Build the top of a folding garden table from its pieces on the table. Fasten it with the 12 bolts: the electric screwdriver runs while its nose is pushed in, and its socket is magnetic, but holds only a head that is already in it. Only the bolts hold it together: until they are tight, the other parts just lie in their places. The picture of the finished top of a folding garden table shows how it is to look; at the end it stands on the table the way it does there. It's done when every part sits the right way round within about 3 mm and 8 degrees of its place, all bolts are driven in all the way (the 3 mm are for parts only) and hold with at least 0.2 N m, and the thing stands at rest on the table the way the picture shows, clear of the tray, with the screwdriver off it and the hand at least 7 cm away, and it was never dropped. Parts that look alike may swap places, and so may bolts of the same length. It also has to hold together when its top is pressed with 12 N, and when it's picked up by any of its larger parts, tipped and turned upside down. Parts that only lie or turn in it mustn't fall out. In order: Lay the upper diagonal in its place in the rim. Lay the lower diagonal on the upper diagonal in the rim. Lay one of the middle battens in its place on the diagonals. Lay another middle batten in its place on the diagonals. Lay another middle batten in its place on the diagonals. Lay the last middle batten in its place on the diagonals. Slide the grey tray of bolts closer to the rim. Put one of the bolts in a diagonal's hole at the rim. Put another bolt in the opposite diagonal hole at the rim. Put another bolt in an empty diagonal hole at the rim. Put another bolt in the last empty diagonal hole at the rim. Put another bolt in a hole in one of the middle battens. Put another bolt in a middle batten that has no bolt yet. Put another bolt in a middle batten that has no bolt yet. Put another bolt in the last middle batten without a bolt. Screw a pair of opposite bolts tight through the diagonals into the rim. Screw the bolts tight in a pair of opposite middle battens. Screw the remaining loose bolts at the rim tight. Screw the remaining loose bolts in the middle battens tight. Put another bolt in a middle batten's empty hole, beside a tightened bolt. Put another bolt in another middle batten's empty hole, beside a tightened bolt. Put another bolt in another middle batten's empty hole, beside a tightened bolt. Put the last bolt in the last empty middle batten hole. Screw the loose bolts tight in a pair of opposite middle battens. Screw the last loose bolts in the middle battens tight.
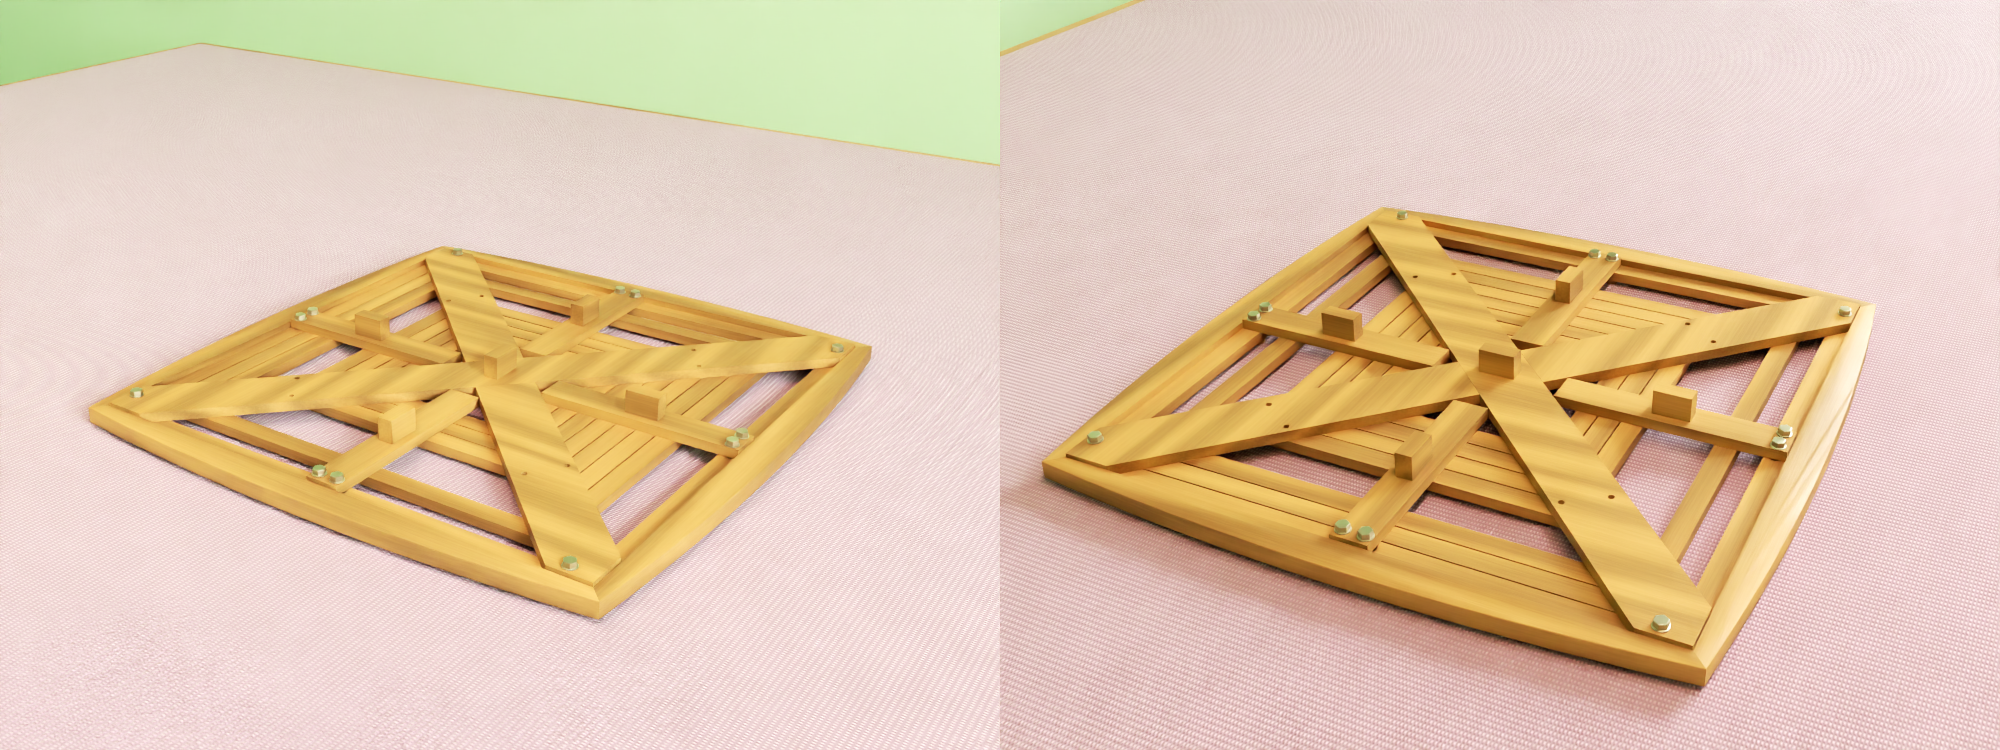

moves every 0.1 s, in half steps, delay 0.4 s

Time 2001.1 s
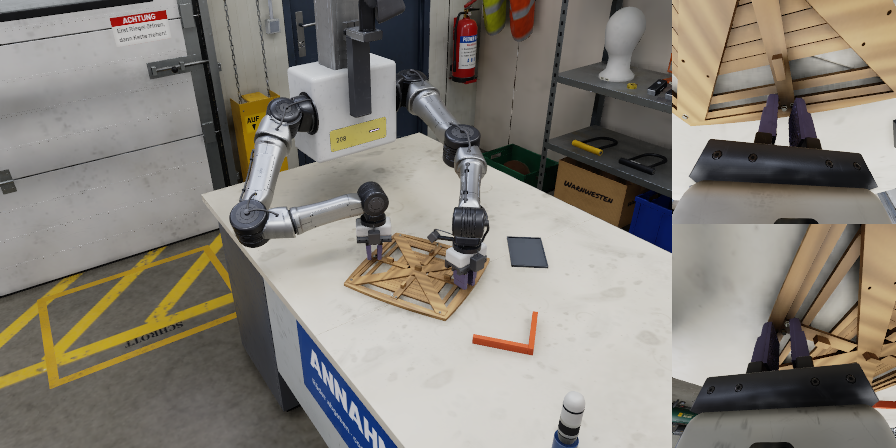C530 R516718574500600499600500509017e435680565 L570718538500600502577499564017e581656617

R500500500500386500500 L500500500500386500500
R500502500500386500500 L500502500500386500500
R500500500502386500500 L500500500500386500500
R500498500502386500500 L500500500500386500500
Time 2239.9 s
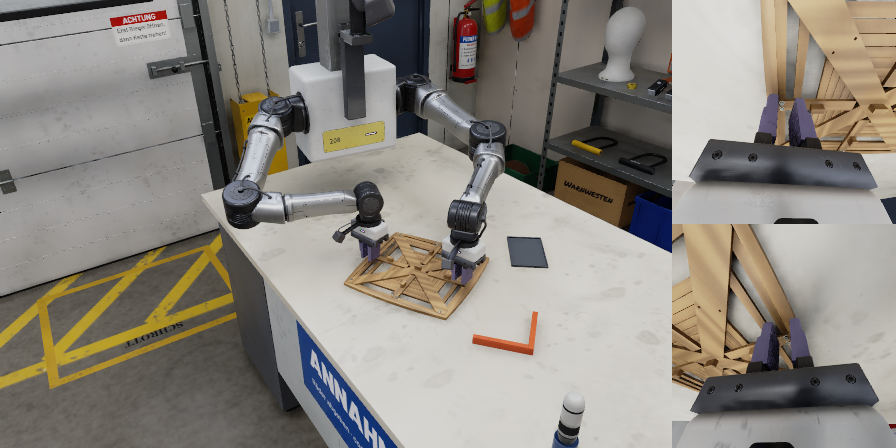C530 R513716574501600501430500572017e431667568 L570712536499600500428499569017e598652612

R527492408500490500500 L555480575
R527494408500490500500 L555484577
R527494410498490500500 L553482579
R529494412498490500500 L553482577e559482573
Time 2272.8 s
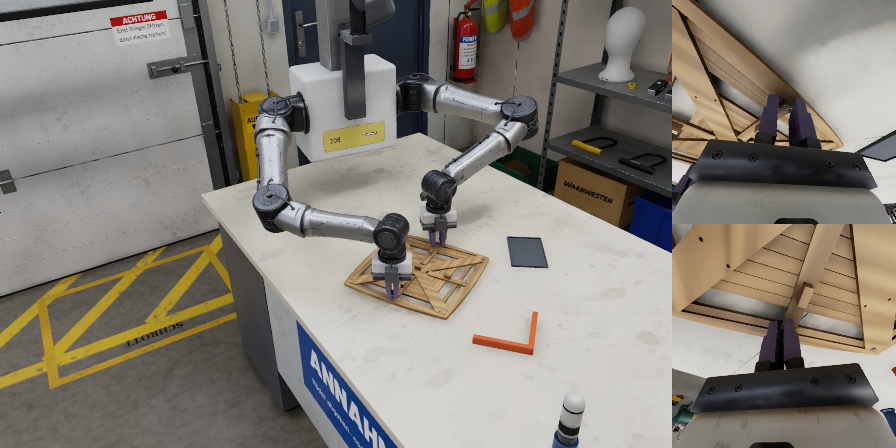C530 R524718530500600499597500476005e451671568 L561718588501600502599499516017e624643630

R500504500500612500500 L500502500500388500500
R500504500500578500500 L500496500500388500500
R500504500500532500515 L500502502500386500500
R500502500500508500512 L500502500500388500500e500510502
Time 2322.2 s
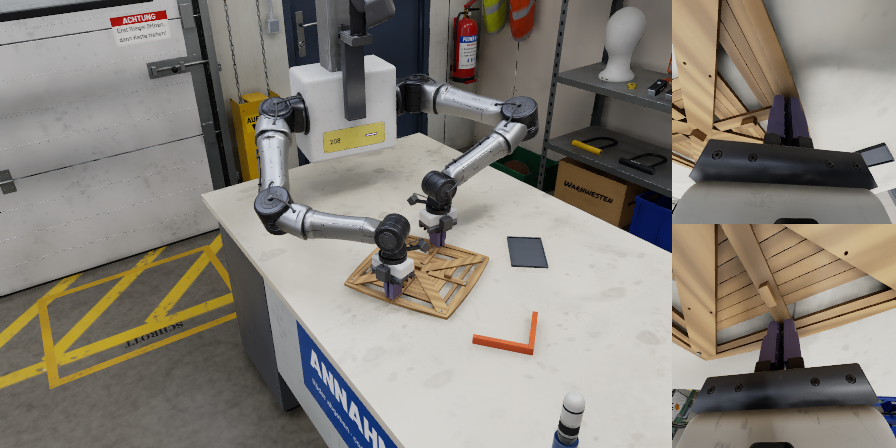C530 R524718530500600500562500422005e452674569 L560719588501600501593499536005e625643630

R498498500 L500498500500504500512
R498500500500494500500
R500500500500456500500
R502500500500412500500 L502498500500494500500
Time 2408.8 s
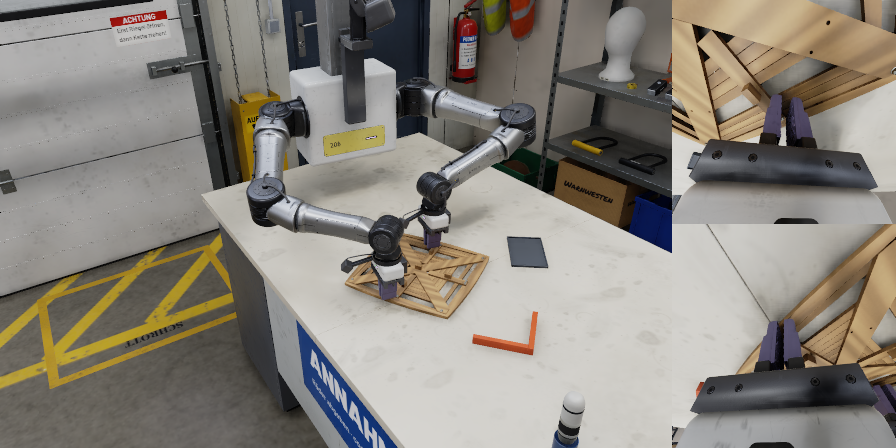C530 R522718531501600501472499596005e448665565 L557719586498600501472499596006e623648629

R498500508500556500500 L500500508500556500500
R498502514500596500500 L500502514500594500508
R502502516500610500500 L502502516500610500500
R504502516500612500500 L506502516500612500500e506486504
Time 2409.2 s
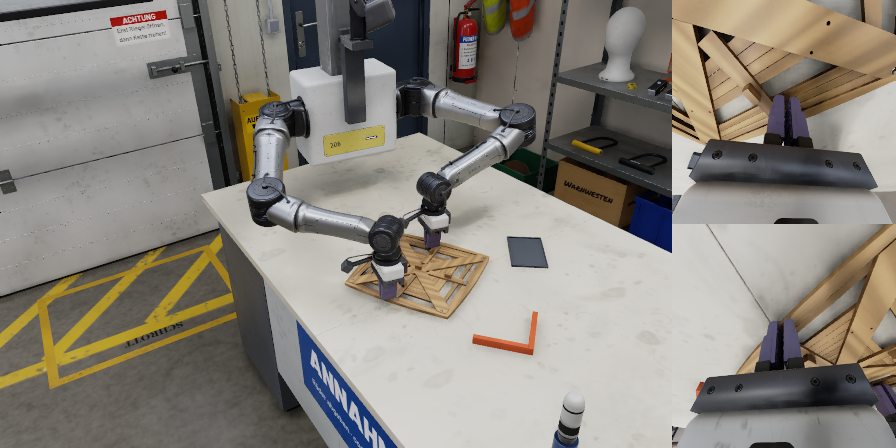C530 R522718531501600501472499596005e447665565 L557719586498600501472499596005e623648629

R508502514500612500500 L508502514500612500500
R512500512502612500500 L512500512500612500500
R514500510502612500500 L514500510500612500500e508486508
R512500506500598500500 L512500506500596500500
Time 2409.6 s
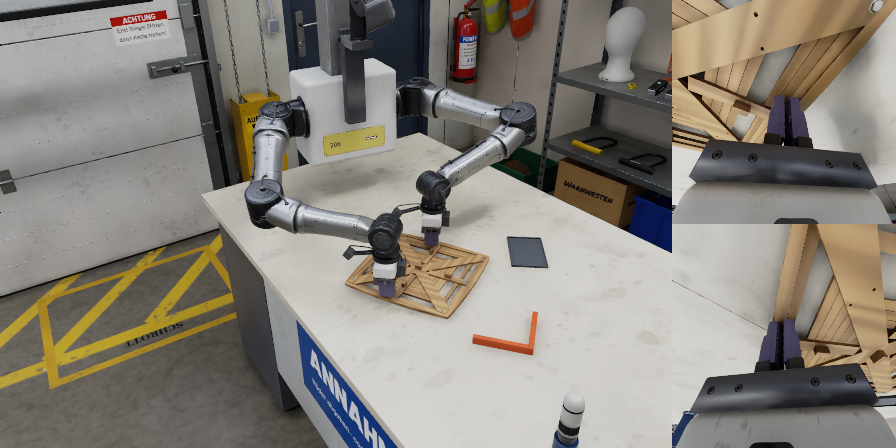C530 R522718533502600500532499595005e446667565 L557719589499600502532499595004e624647630

R508500502500556500500 L508502502500554500500
R502502500500516500505 L502500500500518500515
R500500500 L500500500500502500505
hold
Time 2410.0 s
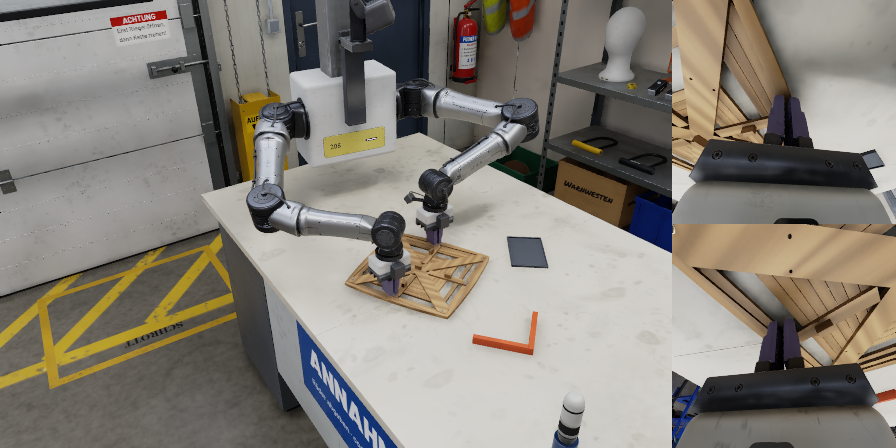C530 R524718535501600500593499538005e448670566 L559719592501600502592499538005e626644631

hold
hold
hold
hold
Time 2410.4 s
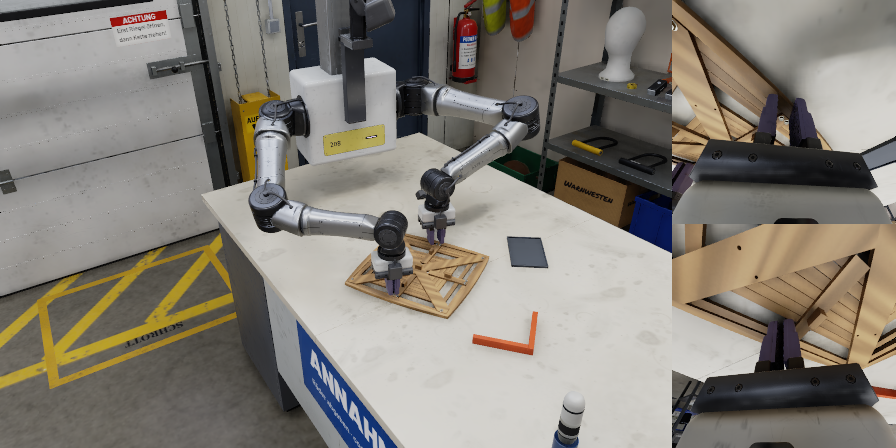C530 R525718535501600499599499514005e449670567 L560719593501600502599499514020e626643632

hold
R498500500500486500500 L498500500500486500500
R492500498500444500500 L492500498500444500500
R488498494500406500500 L488500494500404500500e492508490
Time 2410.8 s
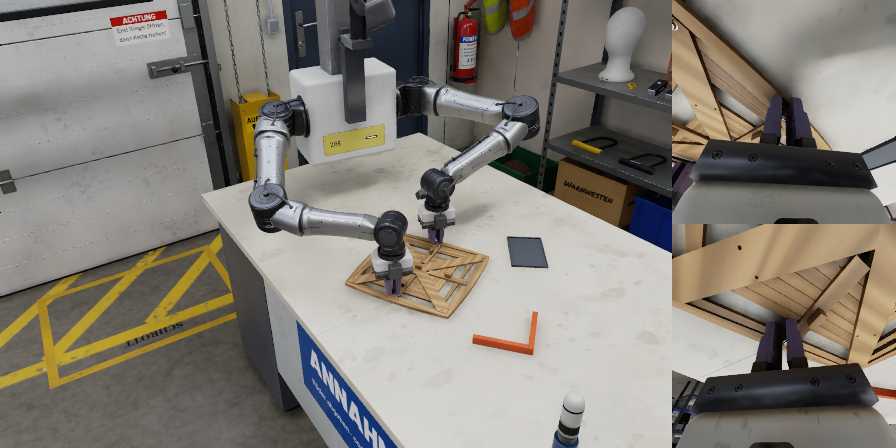C530 R525718535501600499599499514010e449670567 L560719593501600501599499515010e626643632

R486498490500390500500 L486500490500390500500
R488498488500388500500 L488500486500388500500
R492500486500388500500 L492500486500388500500e492510490
R496502486500388500500e502486498 L496500486500388500500
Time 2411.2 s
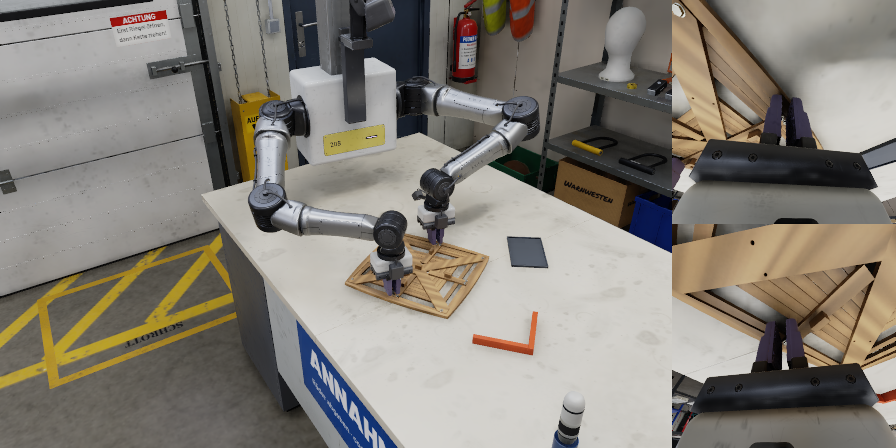C530 R525718535501600499594499533010e448669566 L559719593500600502594499533010e626644632

R498500484500388500500 L500500486500388500500
R500500484500402500500 L502500484500402500500
R500504492500444500500 L500504492502444500500
R502498500500482500496 L500498498500484500496
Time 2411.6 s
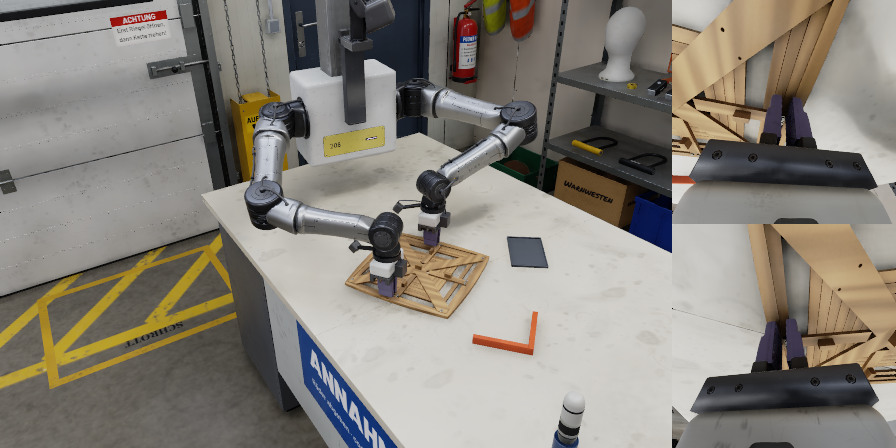C530 R522718533501600500538499592010e446667565 L557719589499600501538499593010e624646630

hold
R500500500
L500500500
hold
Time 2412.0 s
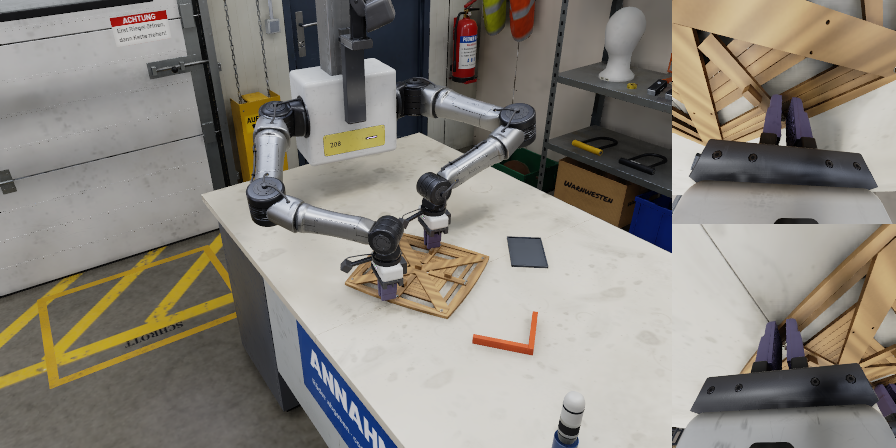C530 R522718531501600501473499596010e447664565 L557719586499600501472499596010e623648629

R500500500
hold
hold
R500500502500514500500 L500500502500514500500
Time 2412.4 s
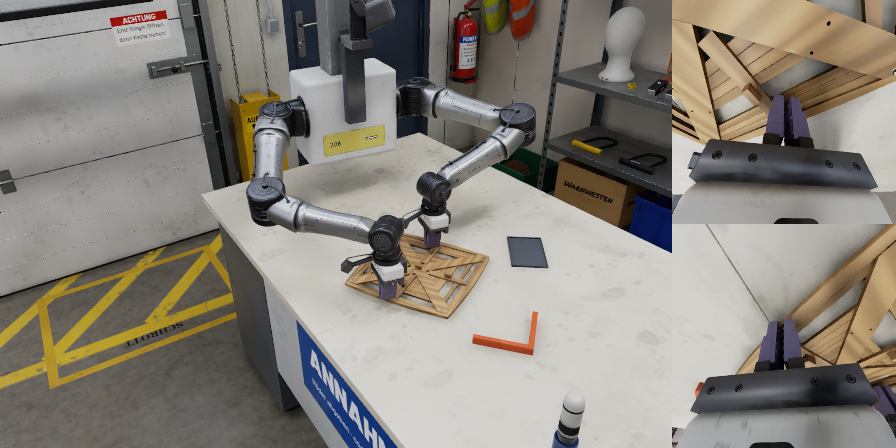C530 R522718531501600501472499596005e447664565 L557719586499600501472499596006e623648629

R500500508500558500500 L498500508500556500500
R500500514500596500500 L500502514500594500500
R502502516500608500500 L502500516500608500500
R506502516500612500500 L506500516500612500500
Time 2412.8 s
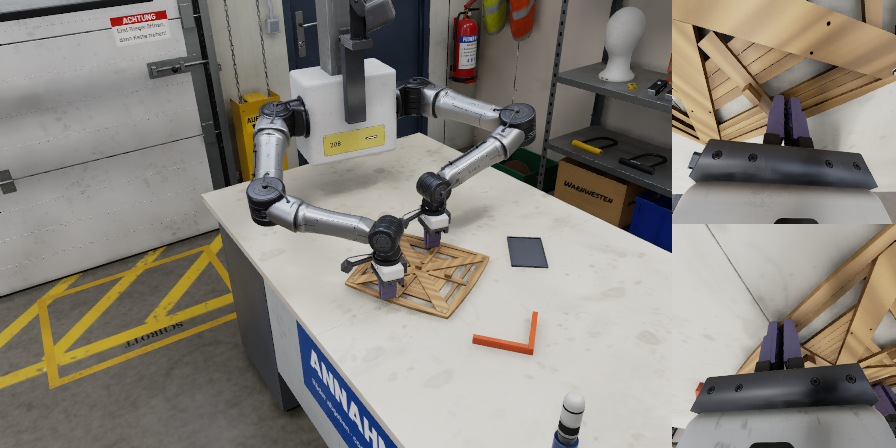C530 R522718531501600501472499596005e447664565 L557719586499600501472499596005e623648629

R508502514500612500500 L508500514500612500500e506484506
R510502512500612500500 L510500512500612500500
R514500508500612500500 L514500510500612500500
R514500506500598500500 L514500506500598500500
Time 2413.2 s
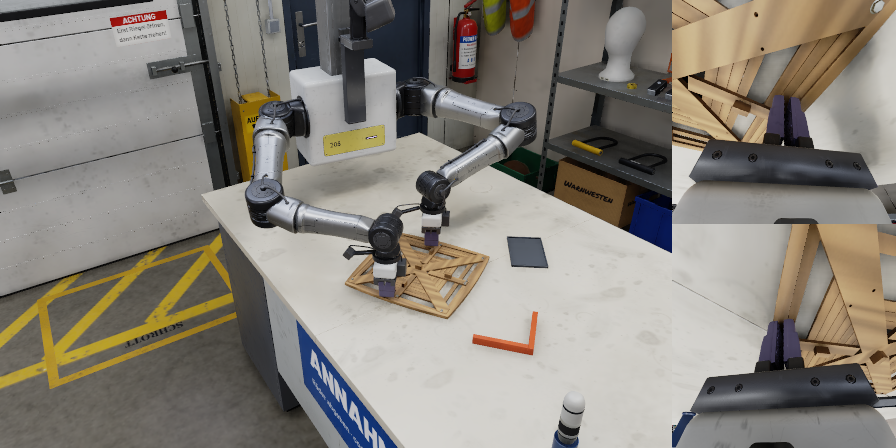C530 R522718533501600500542499591005e446667566 L557719589500600501541499591005e624646630

R508500502500556500500 L508500504500554498500
R502500500500518500514 L502500502502518498514
R500500500500502500505 L500500500502502500504
hold
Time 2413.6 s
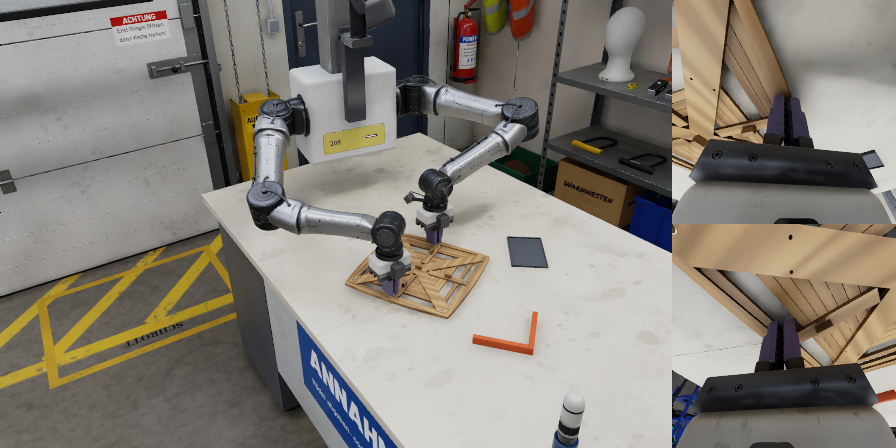C530 R525718535501600499596499530005e448669567 L559719592500600501595499530005e626644632

hold
hold
hold
hold
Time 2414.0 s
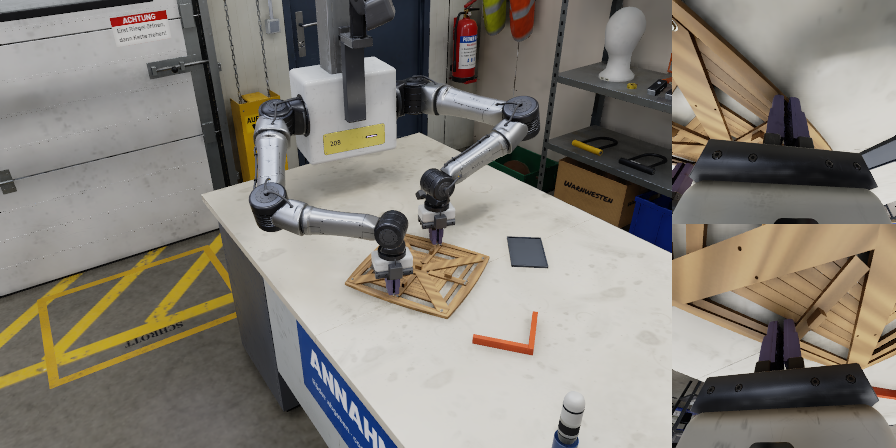C530 R525718535501600499599499514007e449669567 L560719593501600502599499514005e626644632

hold
R498500500500486500500 L498500500500486500500
R492500496500444500500 L492500498500444500500e494500494
R486500494500404500500e488494496 L488500494500406500500
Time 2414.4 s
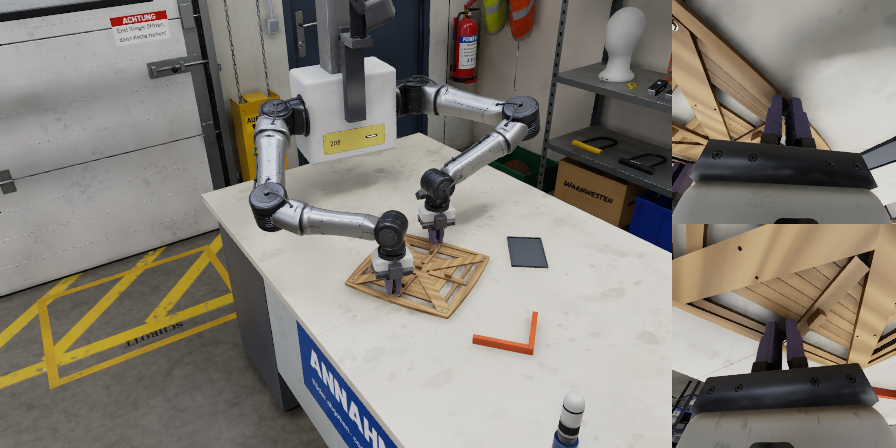C530 R525718535501600499599499514010e449669567 L560719593501600502599499515009e626644632

R486500490500390500500 L486500490500390500500
R488500490500388500506 L488500488500388500507e492510490
R492498486500388500500e496486496 L492500486500388500500
R496500484502388500500 L496500486500388500500
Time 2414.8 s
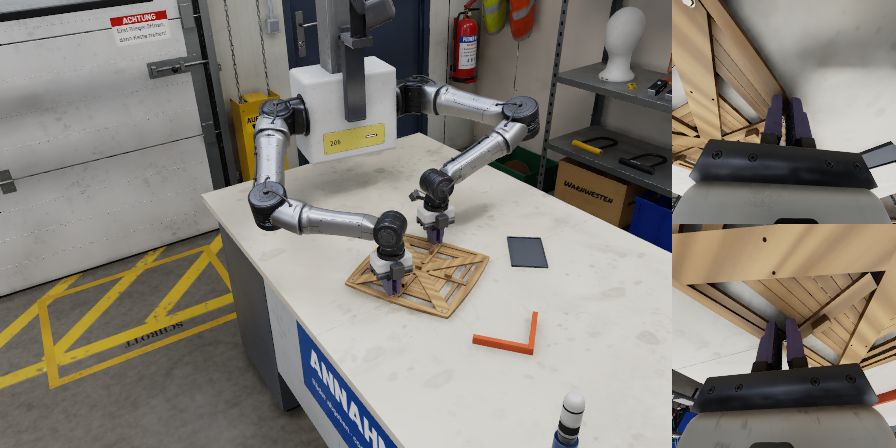C530 R524718535501600499591500542010e448669566 L559719592500600502591499542009e626644631

R500498484500388500500 L500498484500388500500
R500504488500402500500 L502504486500402500500
R500500494500444500500 L500500492500444500500
R500500498500482500500
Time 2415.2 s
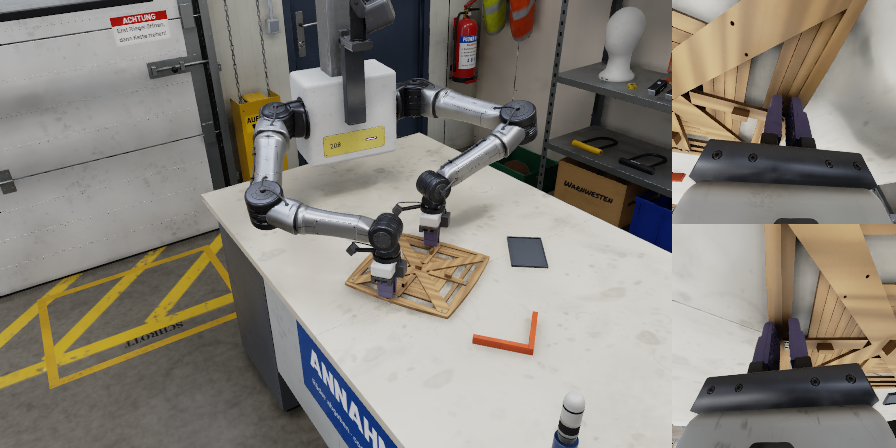C530 R522718533501600500528499596016e446667565 L557719589499600501528499596010e624646630

L500500500500498500500
hold
hold
hold
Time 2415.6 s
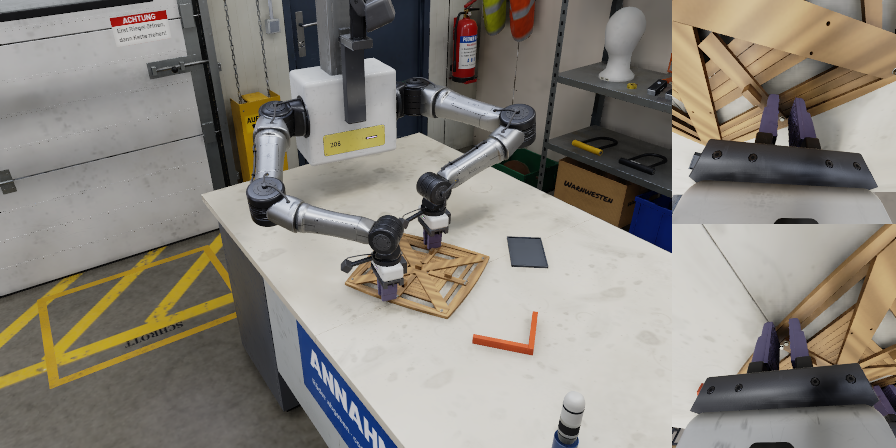C530 R522718531501600501472499596016e447665565 L557719586499600501472499596016e623648629

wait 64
R500500500500500500494
L500500502500510500500
R500500500500500500490 L500500504500524500494
L502500506500530500500
L502500506500530500490
L500500504500522500500
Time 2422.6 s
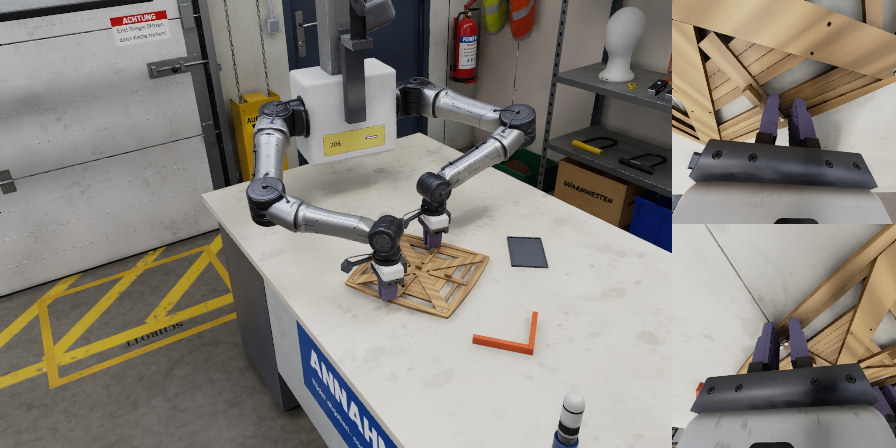C530 R522718531501600501472499596016e447665565 L557719586499600501472499596016e623648629

hold
hold
R500500502500504500500 L500500500
R500500506500538500500
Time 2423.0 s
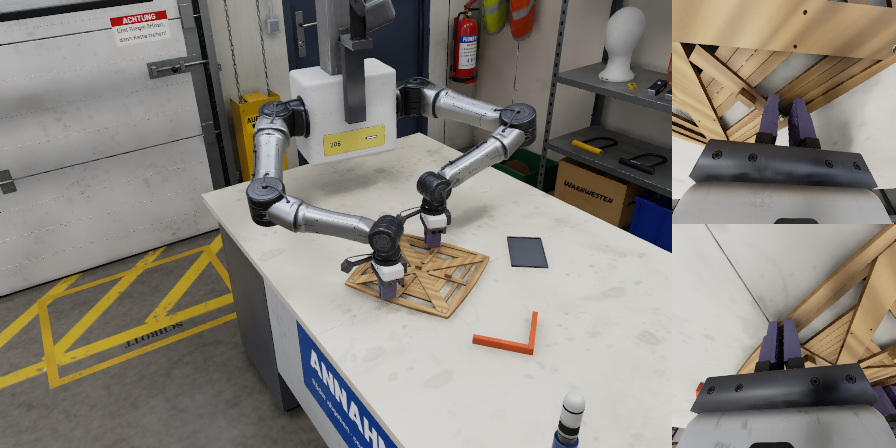C530 R522718531501600501472499596005e447665565 L557719587499600501492499600016e624648630

R500500512500582500500 L500500500500502500500
R502500516500606500500 L500500506500538500500
R504502516500612500500 L502500512500584500500e502486500
R508502514500612498500e500514504 L504500514500608500500
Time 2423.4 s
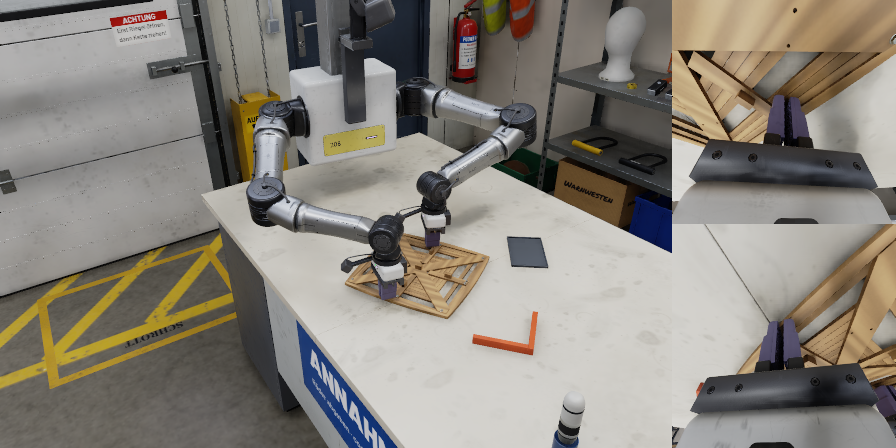C530 R522718531501600501473499596005e447665565 L557719587499600501496499600005e624648630

R510500512500614500500 L506500514500612500500
R514500510500612500500 L510502510500612500500
R514502508500608500500 L512502508500610498500
R510500504500574500500 L510500506500576498500
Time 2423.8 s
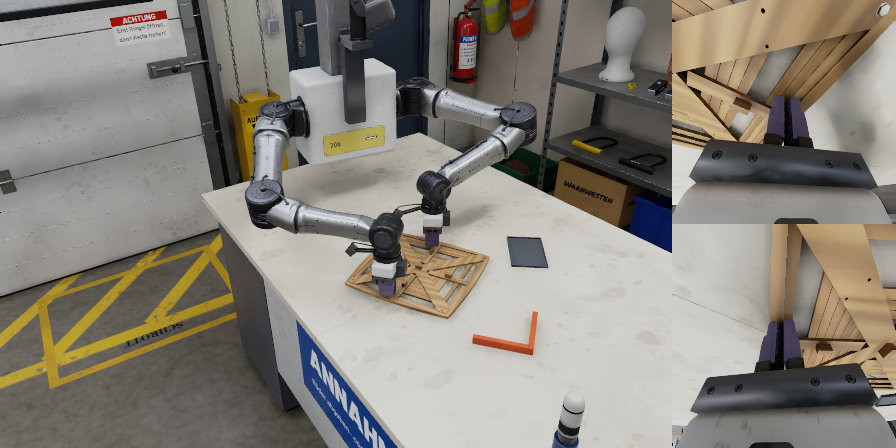C530 R522718533501600500544500590005e446667565 L557719589499600501526499596005e624646630

R504500502500528500515 L504500502500530500505
R500500500500506500505
hold
L502498500
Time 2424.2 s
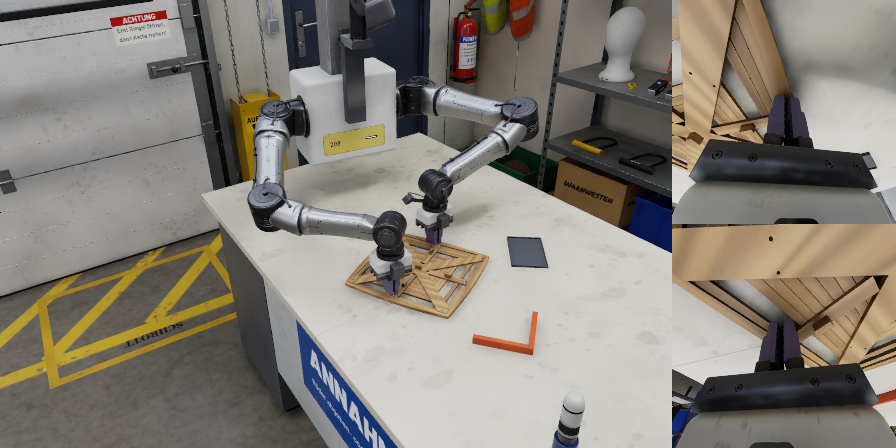C530 R525718535501600499598500520005e449670567 L559719592501600501593499537005e625643631

hold
hold
R500498500500496500500 L498500500500496500500
R494498498500462500500 L496500498500468500500
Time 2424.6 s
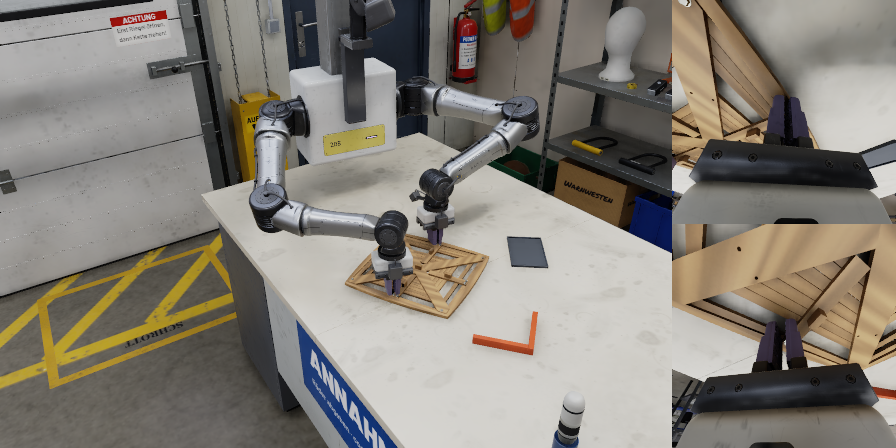C530 R525718535500600499599500514012e449670567 L559719592501600501595499531009e626643631

R488500494500416500500 L492500496500432500500
R486502492500394500500 L490500492500414500500
R488500490500388500500 L490500490500408500500e492506492
R492498486500388500500 L492500490500408500500
